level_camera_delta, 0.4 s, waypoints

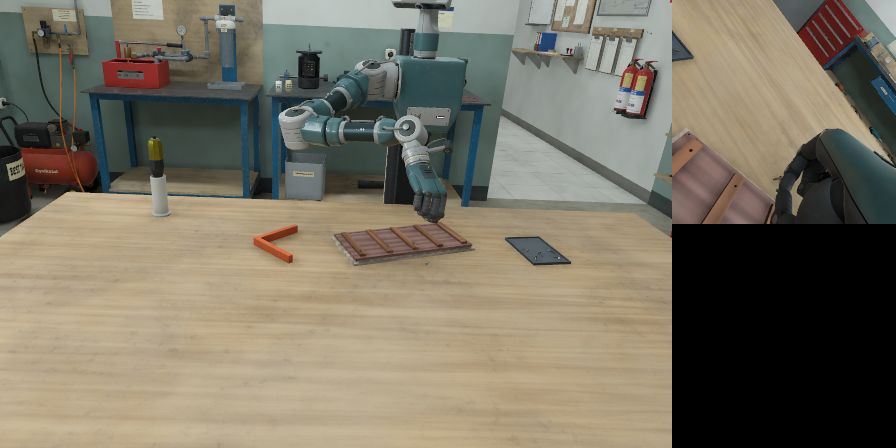R 237 452 1115, -6 99 -8, 40 -5 -92, 0, tips 18 39 106, 19 52 108, 7 44 72, -10 41 63, -21 40 57. Base. Camera 527, 2 38 92, 100 -4 0

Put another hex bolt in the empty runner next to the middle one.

R511489499481465533500t500501500i500499500m500500499r500500499l500500500 B500500500
